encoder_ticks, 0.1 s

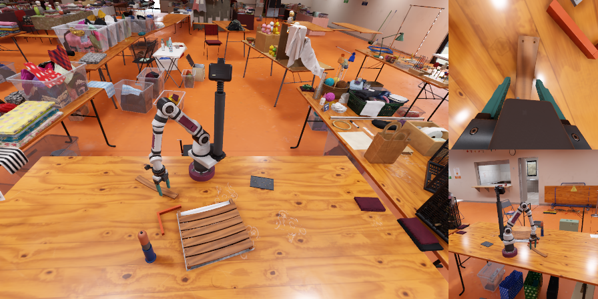R joints 10 32 135 8 19 -130, 268 -33 23, -3 7 -100, 98 22 -1, 56. Camera 667 728 979, -61 -50 -62, -66 75 5
2165,2408,3579,2142,2260,565,56

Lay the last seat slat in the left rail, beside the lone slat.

2163,2421,3578,2155,2244,561,56
